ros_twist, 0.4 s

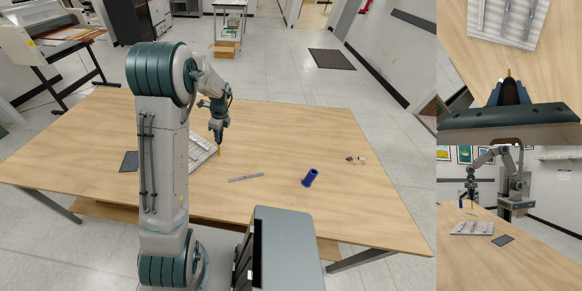R 34 -491 236, 0 0 -100, -24 -97 0, 30. Base. Head -80 47. Camera -63 71 785, 12 -67 -73, -98 -17 0

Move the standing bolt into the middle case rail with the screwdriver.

twist: {linear: {x: 0.224, y: -0.011, z: -0.031}, angular: {x: 0.01, y: -0.01, z: 0.51}}
gripper: {position: 0.020}
cmd_vel: {linear: {x: 0.000, y: 0.000}, angular: {z: 0.000}}
head: {pan: 0.00, tilt: 0.00}
